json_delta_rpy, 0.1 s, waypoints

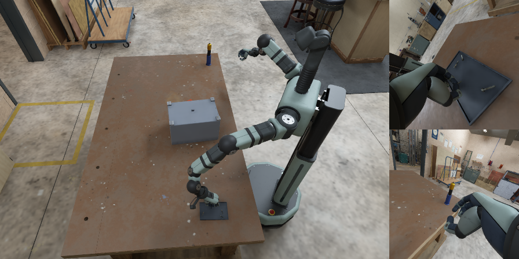R 523 -478 249, 52 27 -81, 68 -71 20, 5, tips 14 26 91, 15 52 92, 5 36 62, -8 34 55. L 274 570 12, 0 0 -100, 93 36 0, 0, tips 14 -34 90, 16 -44 91, 6 -37 56, -9 -35 49. Base. Camera 108 1111 1251, 30 -60 -75, -90 -44 0

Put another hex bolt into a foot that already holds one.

{"right": {"position": {"x": -0.2, "y": -0.3, "z": -0.1}, "grip": 0.06, "thumb": {"thumb_x": 0.1, "thumb_y": 0.5, "thumb_z": 0.0}, "middle": {"middle_x": 0.0, "middle_y": 0.0, "middle_z": 0.1}, "ring": {"ring_x": 0.0, "ring_y": 0.0, "ring_z": -0.7}}, "left": {"position": {"x": 0.7, "y": 0.1, "z": 9.6}, "rotation": {"roll": -0.2, "pitch": 0.3, "yaw": -0.1}, "grip": 0.01, "thumb": {"thumb_x": 0.0, "thumb_y": -0.8, "thumb_z": -1.0}, "index": {"index_x": 0.0, "index_y": 1.3, "index_z": -1.1}, "middle": {"middle_x": 0.0, "middle_y": 0.0, "middle_z": 1.5}, "ring": {"ring_x": 0.0, "ring_y": 1.0, "ring_z": 1.5}}, "base": {"forward": -0.3, "left": 0.4, "turn_left": 0.0}}
